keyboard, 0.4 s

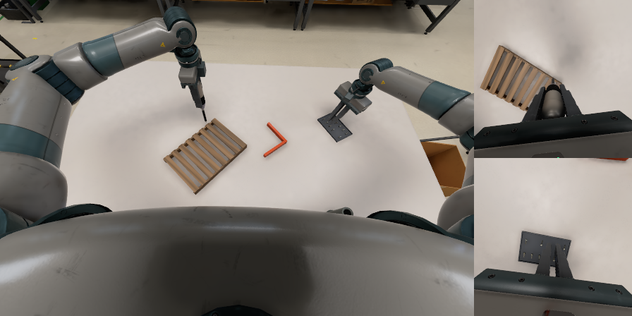R 447 661 500, -5 100 0, -50 -3 86, 11. L -148 524 492, 0 100 0, 6 0 100, 36. Base. Camera 711, 0 91 42, 100 0 0

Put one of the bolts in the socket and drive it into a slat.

R> d4 f7 w1 l1 L> x36
